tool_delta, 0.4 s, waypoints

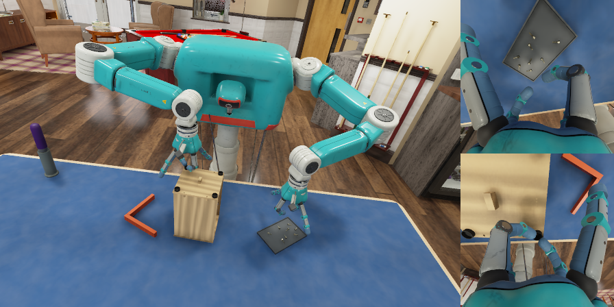R -85 497 647, 0 100 0, -63 0 78, 10, tips 0 -12 111, 88 0 115, 0 12 111, -88 0 116. L 260 612 598, 0 100 0, -90 0 -44, 24, tips 0 18 111, 96 0 108, 0 -19 111, -92 0 112. Base. Camera 695, 6 55 83, 99 -11 0

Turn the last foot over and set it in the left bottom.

R500500500500500500499i500500500r499500500 L500500500500500500501t500500500i499500501m500500500r496500496 B500500500
